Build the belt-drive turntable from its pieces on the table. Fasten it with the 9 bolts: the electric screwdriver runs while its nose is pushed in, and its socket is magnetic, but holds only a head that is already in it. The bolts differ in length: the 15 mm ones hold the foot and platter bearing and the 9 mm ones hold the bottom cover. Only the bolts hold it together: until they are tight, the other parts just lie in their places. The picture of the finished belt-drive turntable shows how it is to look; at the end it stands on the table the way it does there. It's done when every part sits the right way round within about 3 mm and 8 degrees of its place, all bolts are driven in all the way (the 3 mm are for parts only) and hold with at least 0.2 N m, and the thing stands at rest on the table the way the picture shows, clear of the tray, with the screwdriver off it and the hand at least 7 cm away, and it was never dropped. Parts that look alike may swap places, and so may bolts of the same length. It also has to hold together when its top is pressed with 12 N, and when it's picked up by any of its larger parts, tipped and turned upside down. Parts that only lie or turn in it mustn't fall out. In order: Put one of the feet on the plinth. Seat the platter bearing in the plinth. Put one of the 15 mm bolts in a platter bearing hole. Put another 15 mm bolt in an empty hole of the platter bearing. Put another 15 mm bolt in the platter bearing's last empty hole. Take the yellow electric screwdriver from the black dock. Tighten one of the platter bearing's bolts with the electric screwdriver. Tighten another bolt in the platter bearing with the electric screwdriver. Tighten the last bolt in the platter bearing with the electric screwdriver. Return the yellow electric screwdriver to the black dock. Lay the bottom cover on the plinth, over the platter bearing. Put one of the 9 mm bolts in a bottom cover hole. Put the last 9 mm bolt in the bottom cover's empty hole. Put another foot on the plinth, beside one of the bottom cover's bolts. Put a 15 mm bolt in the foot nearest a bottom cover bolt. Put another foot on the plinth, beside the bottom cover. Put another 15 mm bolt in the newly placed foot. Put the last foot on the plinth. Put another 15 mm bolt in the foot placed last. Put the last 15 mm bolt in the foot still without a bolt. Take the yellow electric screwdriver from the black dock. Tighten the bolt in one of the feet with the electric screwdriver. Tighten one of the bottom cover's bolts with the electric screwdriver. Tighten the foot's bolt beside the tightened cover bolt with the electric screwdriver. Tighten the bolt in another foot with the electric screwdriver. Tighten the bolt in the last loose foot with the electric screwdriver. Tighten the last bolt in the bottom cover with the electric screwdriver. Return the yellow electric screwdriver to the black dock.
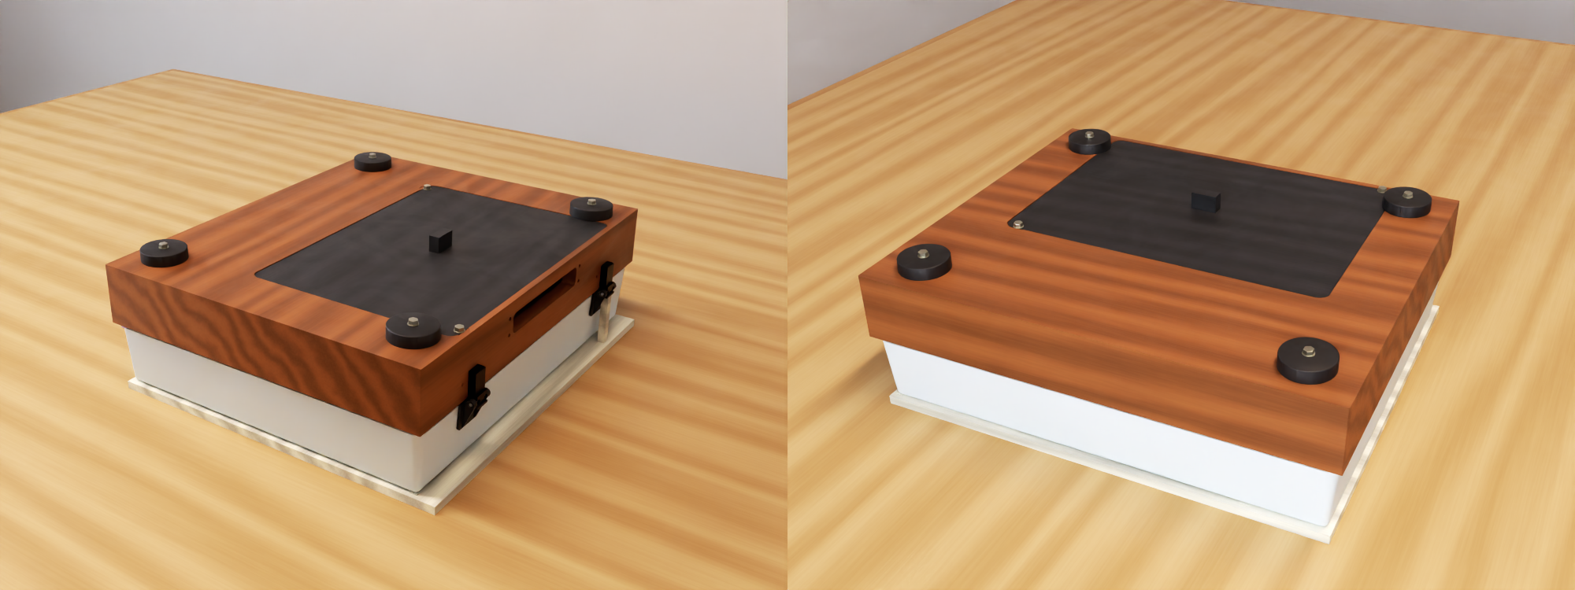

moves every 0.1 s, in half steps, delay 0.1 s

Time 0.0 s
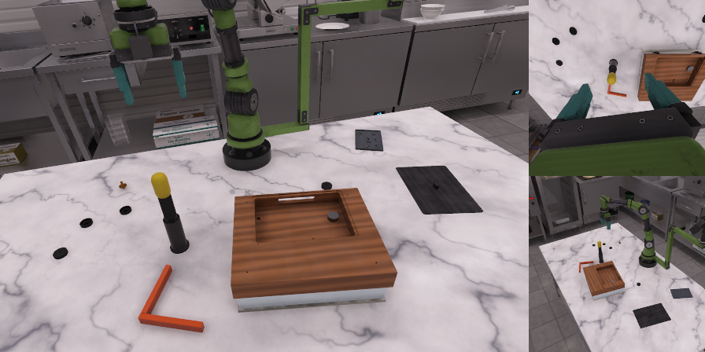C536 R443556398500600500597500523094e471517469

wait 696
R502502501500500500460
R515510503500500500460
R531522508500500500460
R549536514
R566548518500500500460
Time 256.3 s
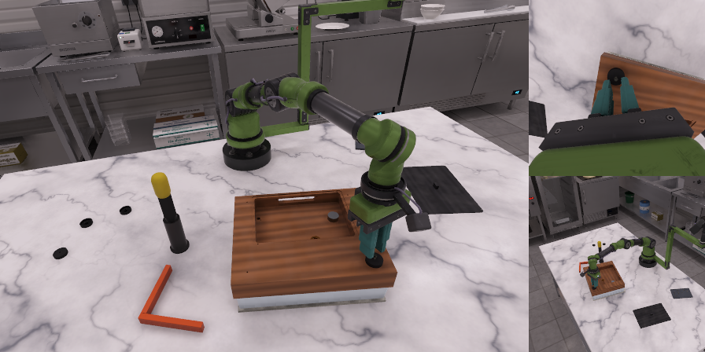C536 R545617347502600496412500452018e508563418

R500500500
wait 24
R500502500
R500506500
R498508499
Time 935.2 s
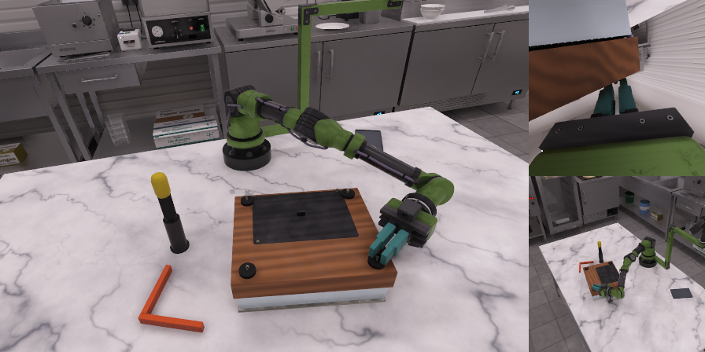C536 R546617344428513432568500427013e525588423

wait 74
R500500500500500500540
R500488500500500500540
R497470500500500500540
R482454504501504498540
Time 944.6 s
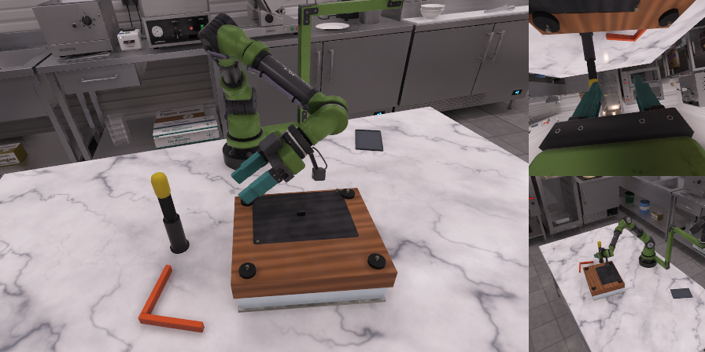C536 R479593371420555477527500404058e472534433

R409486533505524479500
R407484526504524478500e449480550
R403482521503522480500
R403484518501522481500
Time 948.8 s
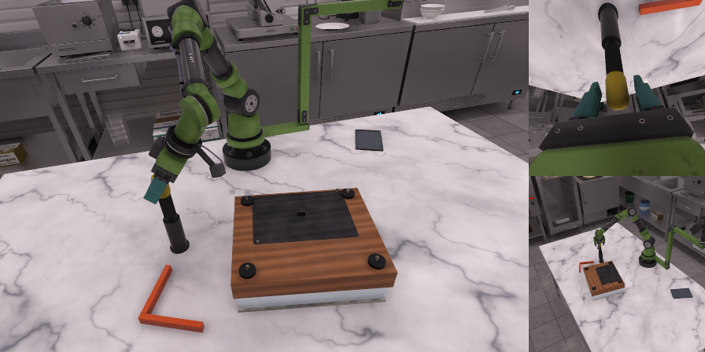C536 R435602382443582506489500401058e454527449

R498506499
hold
hold
R500500500500500500460
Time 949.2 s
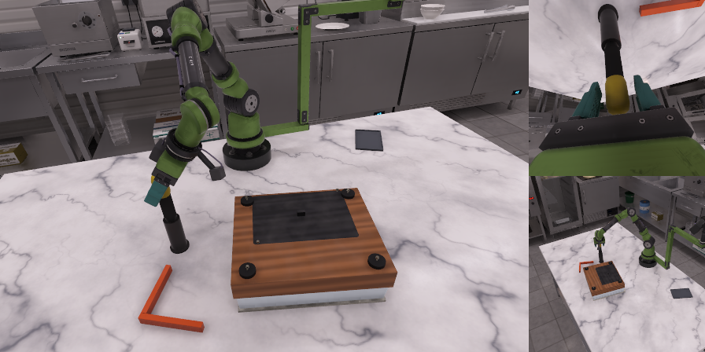C536 R435603382443582506489500401058e453527449

R500500500500500500460
R500500500500500500460
hold
R500500500500500500460
R500500500500500500490
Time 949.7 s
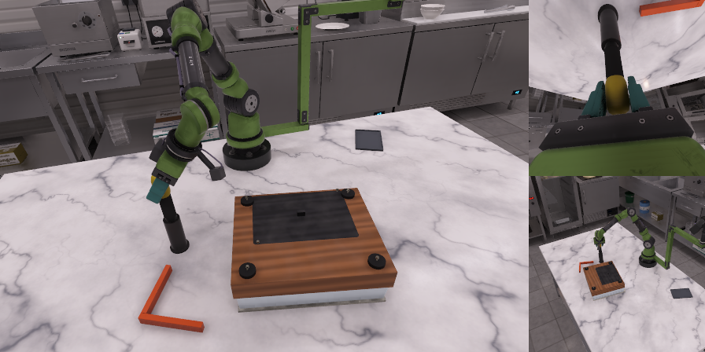C536 R435603382443582506489500401039e453527449

R500500500500500500490
R500500500500500500490
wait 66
R500498500
R500488500
R500474500
R501460498
R501454498
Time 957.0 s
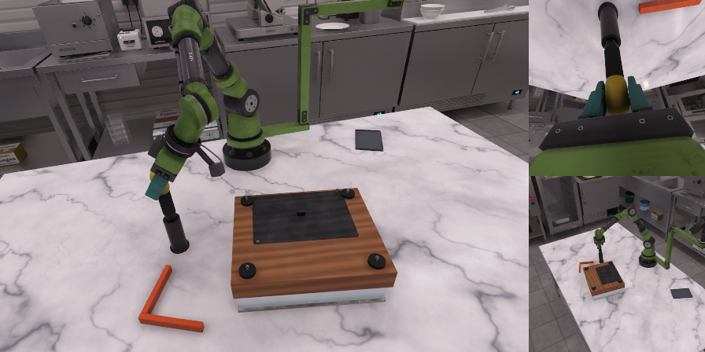C536 R435600382443582506489500401039e454527450

R502452501
R502452501
R500452500
R499452502
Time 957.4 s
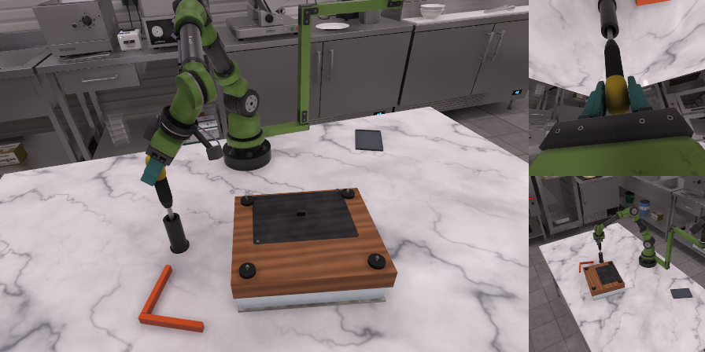C536 R435592382443582506489500401039e456524453

R499452502
R499450502
R501446498e492500504
R504442495e468512496
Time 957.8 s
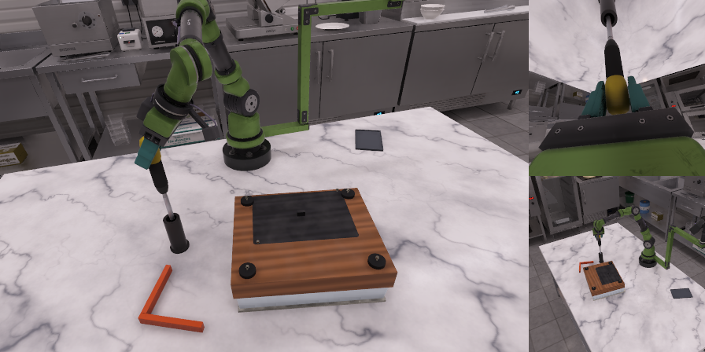C536 R435580382443582506489500401039e459523455

R503434485500494500500e455520487
R506424475500484500500e455524480
R513420462500474500500
R520422453499464502500
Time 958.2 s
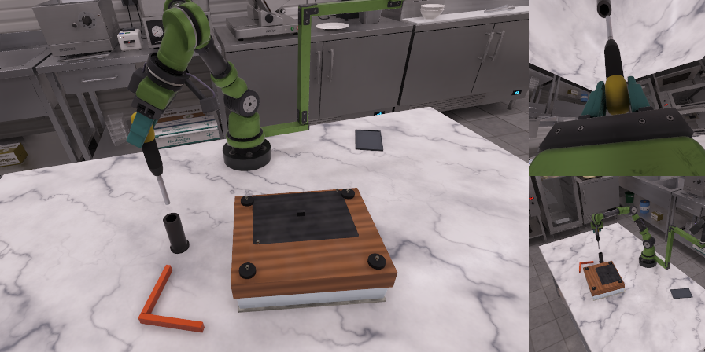C536 R436565378443582502497500400039e451526453

R531432444499456502500
R538444438499452502500
R545458441500450500500e497522463
R552468446500450500500
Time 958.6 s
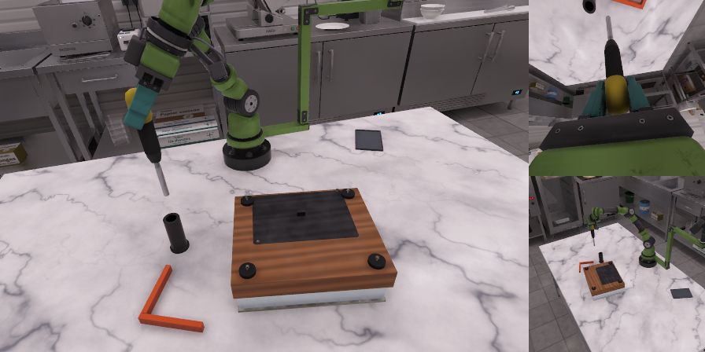C536 R442553368444582486524500403039e452529447

R557480460499452502500
R560490472499454502500
R559498486500458500500
R557504500500460500500
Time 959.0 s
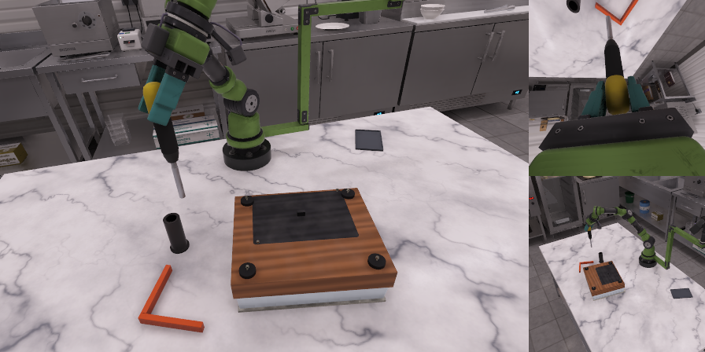C536 R455548359454582465560500420039e450532442

R549508514500464500500e471504516
R544512525500468500500e461512513
R542514533503470500500e449532495
R544516542502468501500e442556475
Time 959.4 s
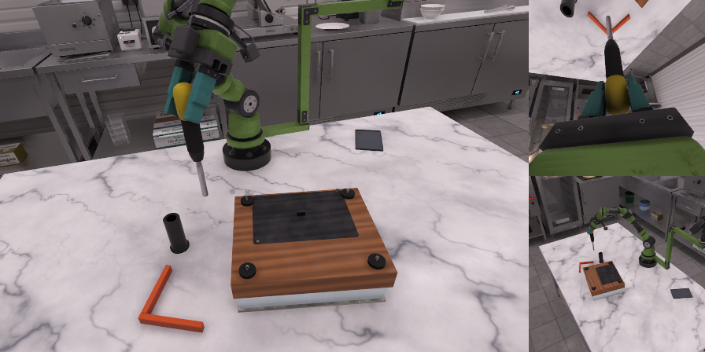C536 R464550361463581455577500436039e444533445

R544518552500464500500e441572465
R545520560500460500500e449572465
R543526566501458498500e457572471
R543534571502456501500e463570473
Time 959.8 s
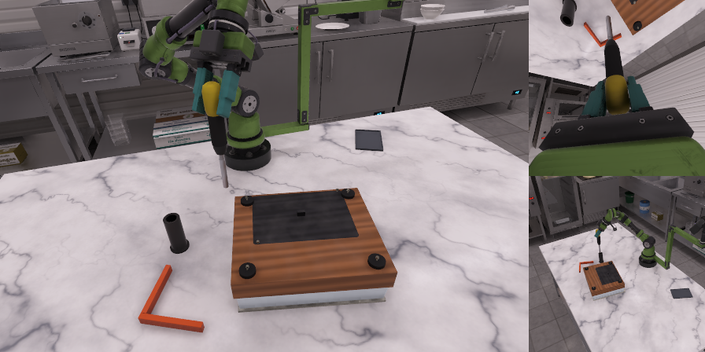C536 R475555374478581446593500462039e432547439

R537544569502456501500e466574475
R532554561502456501500
R524556545503462500500
R514550528503468500500
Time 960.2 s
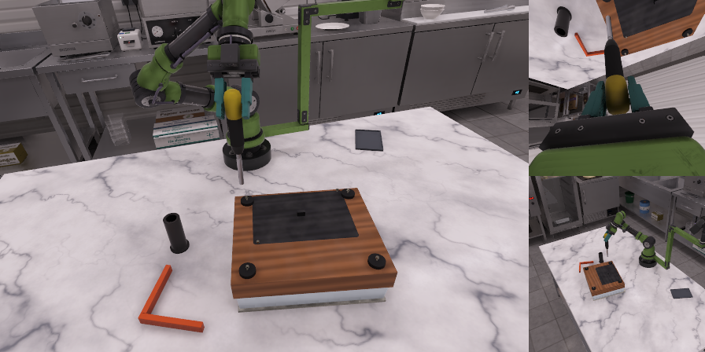C536 R481563386493581441599501490039e425562434

R508538513502480501500
R504528505502490501500
R502516501
hold
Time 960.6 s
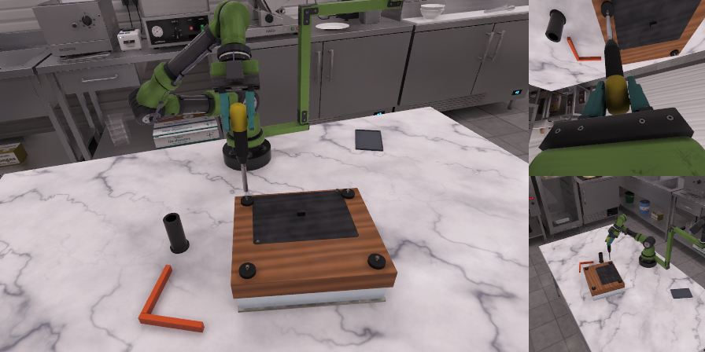C536 R483572390503581442600501506039e422573432

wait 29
R500500500
R500502500
R500506500
R498508499
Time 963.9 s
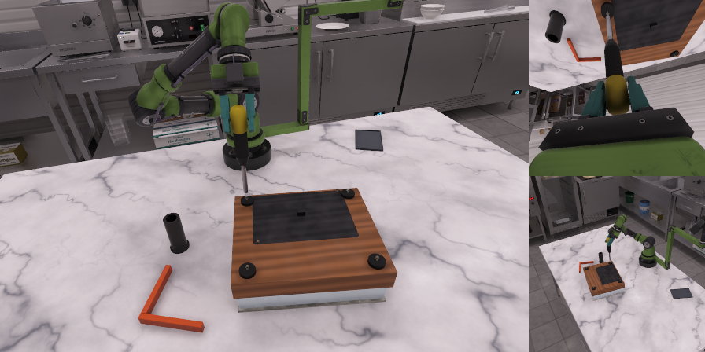C536 R483572389503581442600501506039e422574432

R498510499
R500510500
R502508501
R500504500
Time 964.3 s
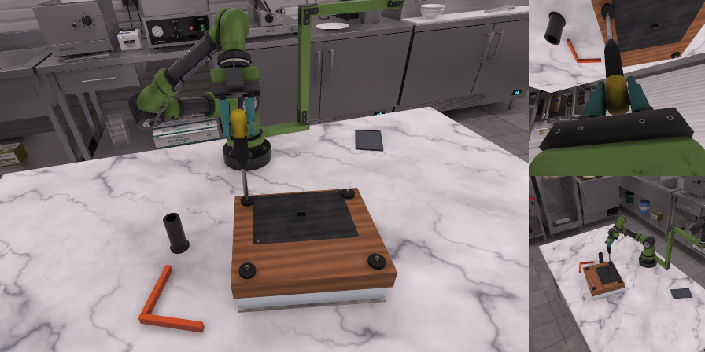C536 R483575389503581442600501506039e421576432

R500504500
hold
R500502500
R498504499
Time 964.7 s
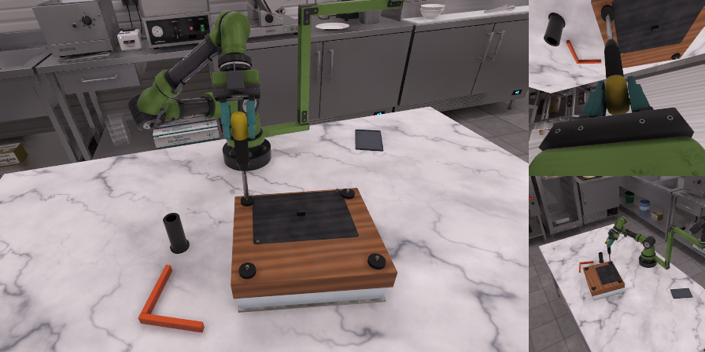C536 R483576389503581442600501506039e421577431

hold
hold
hold
hold
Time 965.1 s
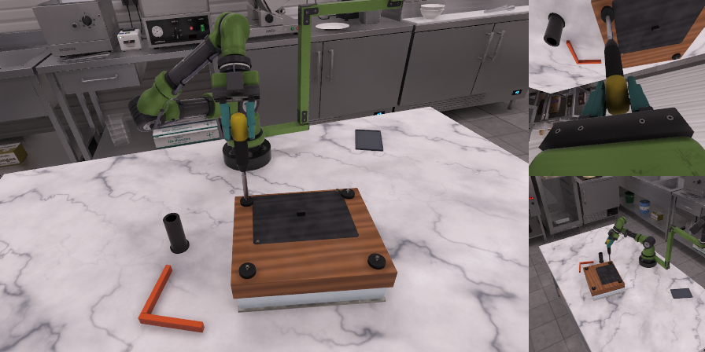C536 R483577389503581442600501506039e421577431

hold
hold
hold
hold
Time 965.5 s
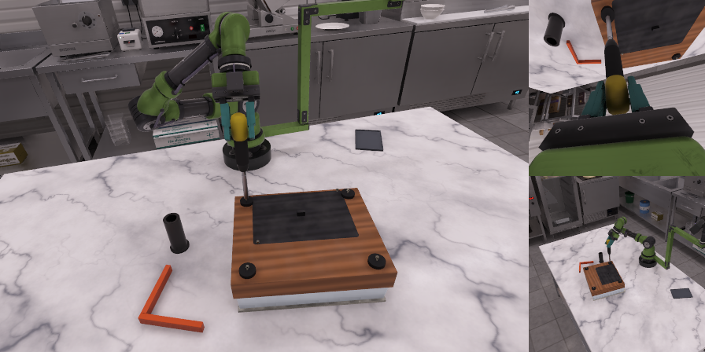C536 R483577389503581442600501506039e421577431

hold
hold
hold
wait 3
R502502501
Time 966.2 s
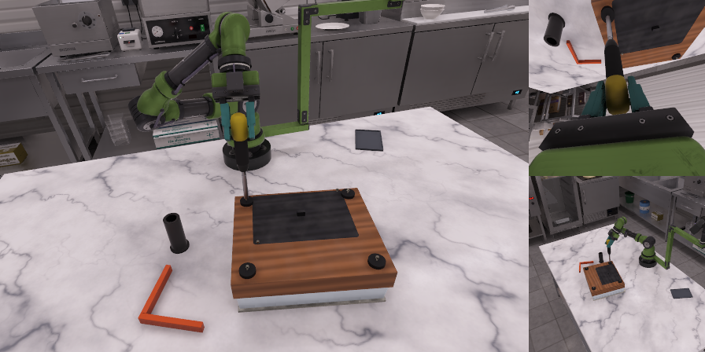C536 R483577389503581442600501506039e421577431

R502504501
R502508501
R500510500
R500510500
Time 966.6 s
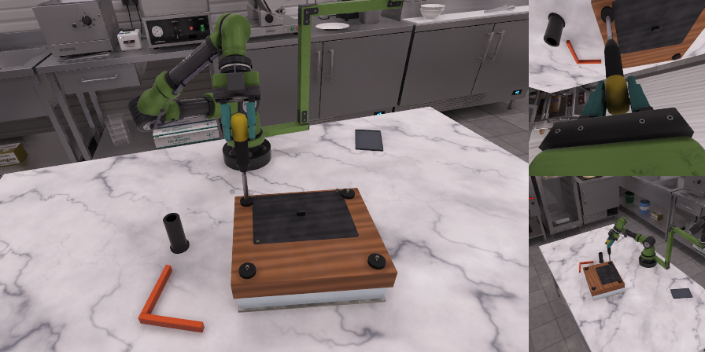C536 R483577389503581442600501506039e421577431

R500512500
hold
hold
hold
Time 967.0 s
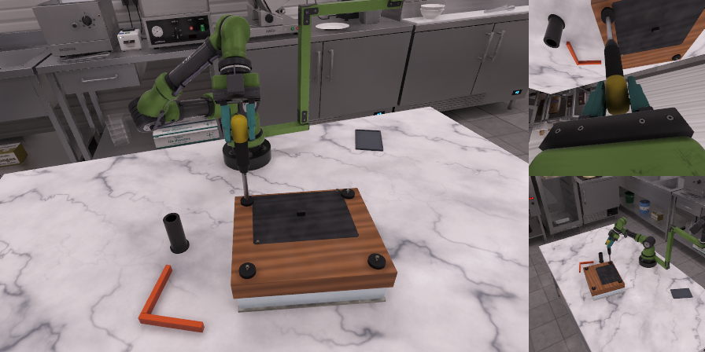C536 R483578389503581442600501506039e421578431

R503508500
hold
R500508500
hold
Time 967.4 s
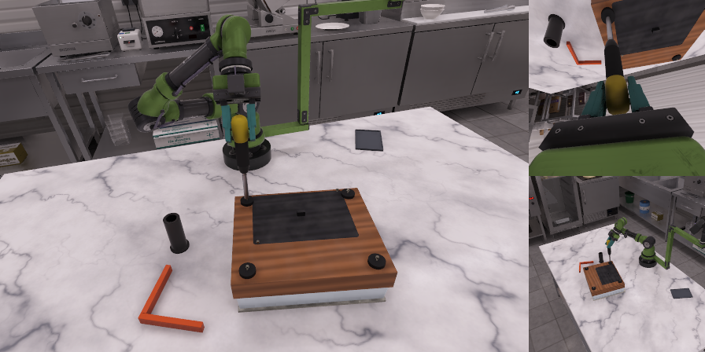C536 R483578389503581442600501506039e421578431

R500510500
hold
hold
R501508498
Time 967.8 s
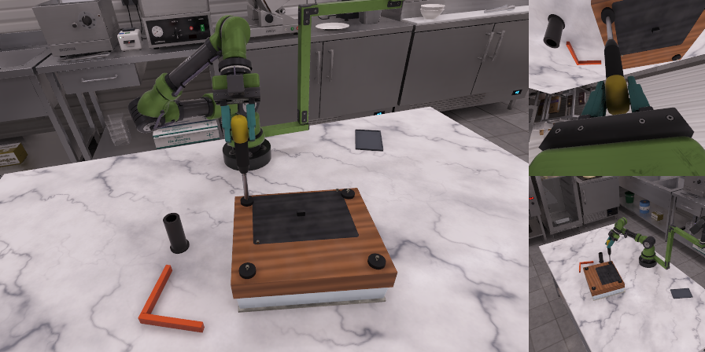C536 R483578390503581442600501506039e421578431

hold
R501508498
hold
R500508500
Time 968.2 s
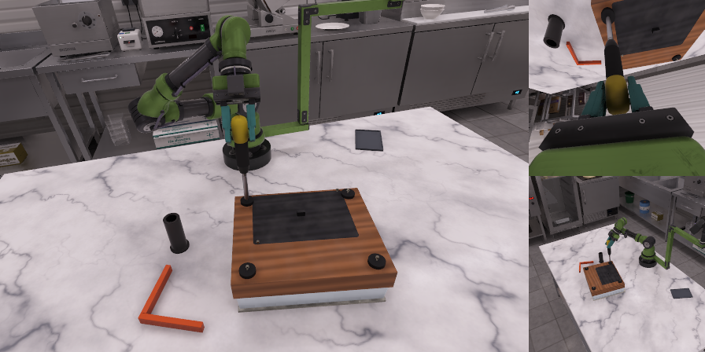C536 R483578389503581442600501506039e421578431

hold
hold
R500510500
hold
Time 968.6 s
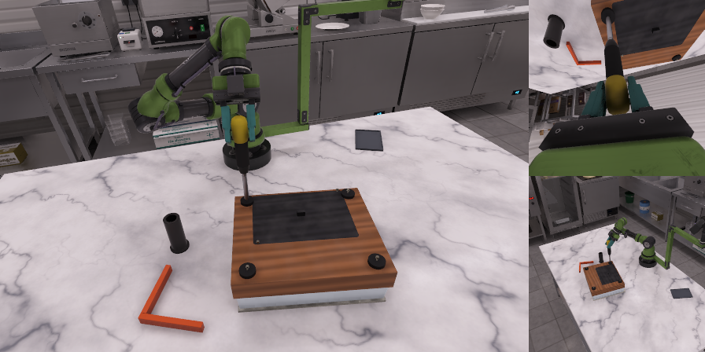C536 R483578389503581442600501506039e421578431

hold
hold
R501510498
hold
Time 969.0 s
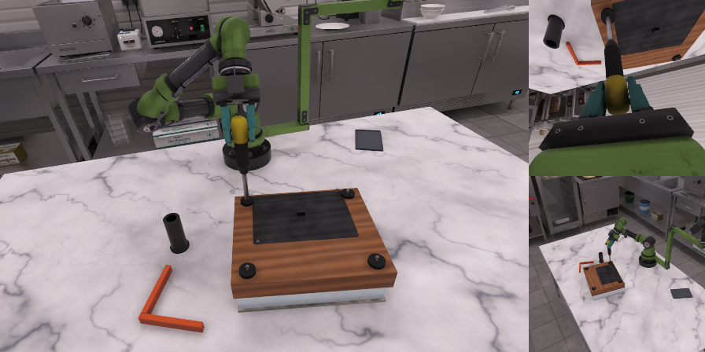C536 R483578390503581441600501506039e420579432

hold
hold
hold
hold
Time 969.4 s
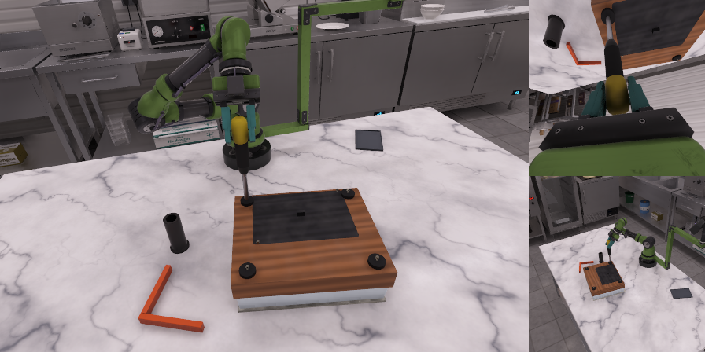C536 R483578389503581442600501506039e421579431

hold
hold
hold
R501510498
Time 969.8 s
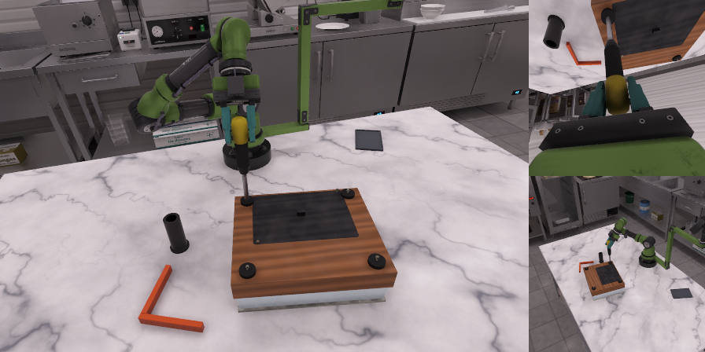C536 R483579389503581442600501506039e421579431

hold
hold
hold
R501510498
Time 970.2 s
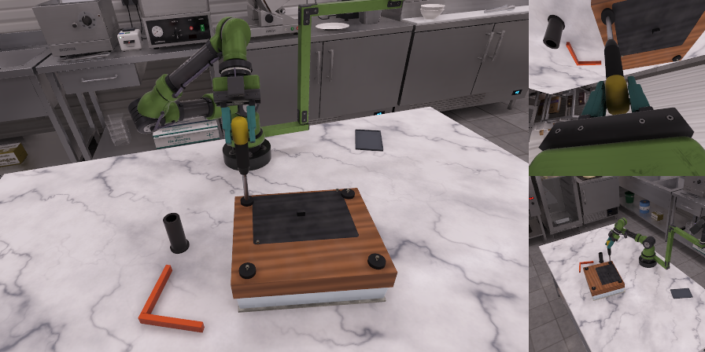C536 R483579389503581442600501506039e421579431

hold
hold
hold
hold
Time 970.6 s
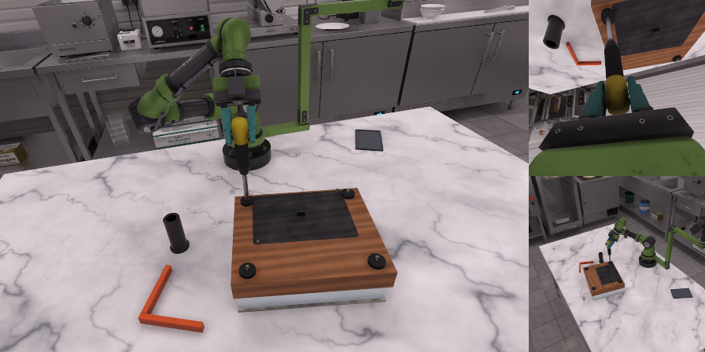C536 R483579389503581442600501506039e421579431

hold
hold
hold
hold
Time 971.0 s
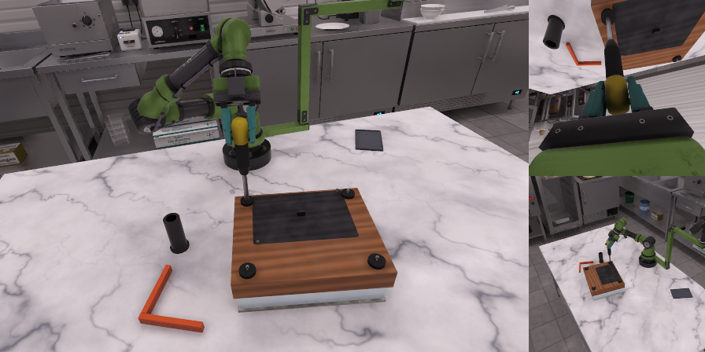C536 R483579389503581442600501506039e421579431

R500508500
hold
hold
hold
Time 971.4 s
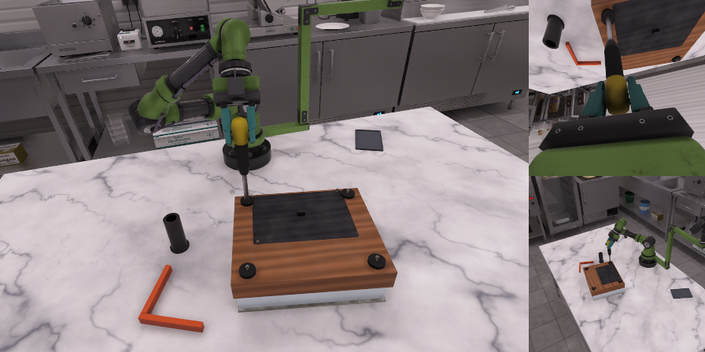C536 R483579389503581442600501507039e420580431

hold
hold
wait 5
R501504498
R501498498
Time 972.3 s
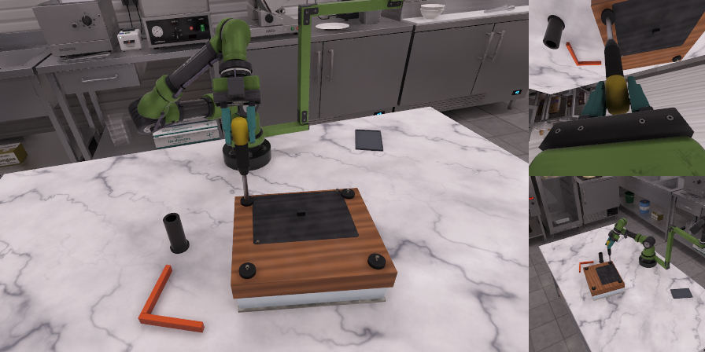C536 R483579389503581442600501506039e420579431

R501492498e504500495
R500490500
R500490500
hold
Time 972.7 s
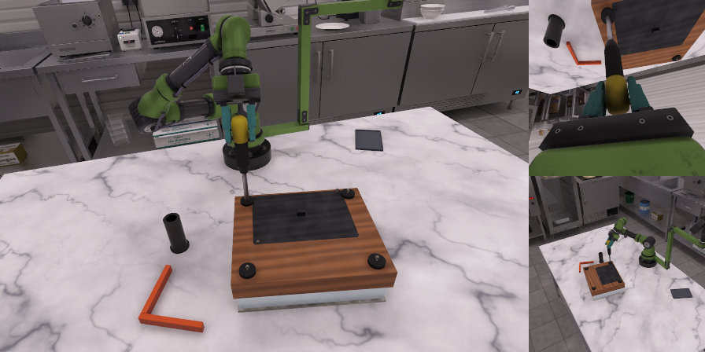C536 R483578389503581442600501506039e421579431

hold
hold
hold
hold
R500498500
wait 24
R502492501
R502480501500502500500
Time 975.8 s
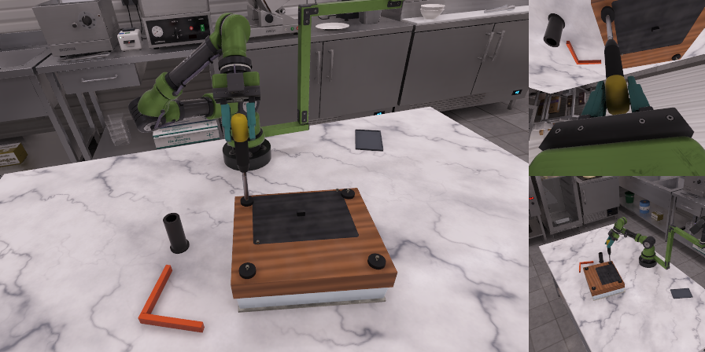C536 R483577389503581442600501506039e421578431

R514470501500506500500
R540470499500512500500e526434502
R566474498498518499500
R583480498498522499500
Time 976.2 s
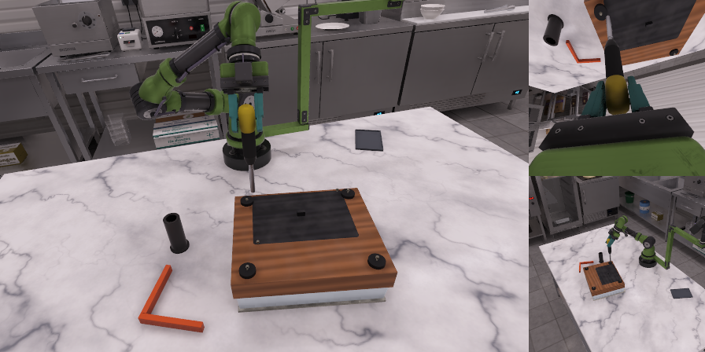C536 R487572389500582442600501501039e424569431

R596488501500524500500e577404496
R602496505500524500500e589398508
R604500514498524499500
R601504521498526499500
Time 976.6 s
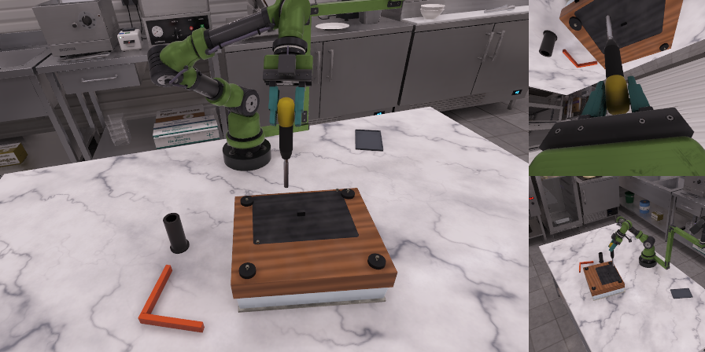C536 R507570389490582443599501484039e440549431

R596506525498526499500
R593506525498524499500
R584506524500522497500
R565506520500518497500e578478512
